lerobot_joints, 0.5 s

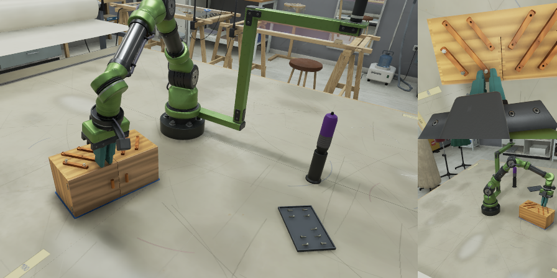R joints -12 32 6 87 -43 84 101, 442 72 892, -5 -27 -96, -98 19 0, 12. Camera 879 607 1348, -75 -42 -51, -52 85 6
{"j1.pos": -12.1, "j2.pos": 31.9, "j3.pos": 5.7, "j4.pos": 86.6, "j5.pos": -42.5, "j6.pos": 83.6, "j7.pos": 101.4, "grip.pos": 13}

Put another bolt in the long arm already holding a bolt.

{"j1.pos": -11.9, "j2.pos": 27.7, "j3.pos": 10.8, "j4.pos": 84.6, "j5.pos": -40.8, "j6.pos": 88.3, "j7.pos": 98.1, "grip.pos": 18}
